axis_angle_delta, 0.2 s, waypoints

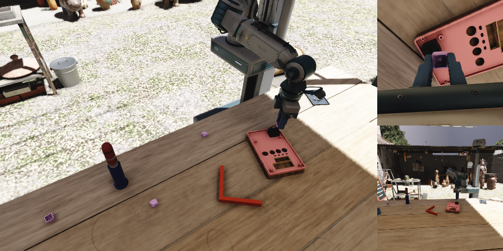R 332 574 98, 0 0 -100, 60 80 0, 22. Base. Camera 928 946 688, -35 -63 -69, -86 50 -2

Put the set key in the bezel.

position: 4.6 2.0 -0.8; rotation: 0.05 -0.04 1.00 9.6; gripper: 1.6
base: 0.0 0.0 0.0
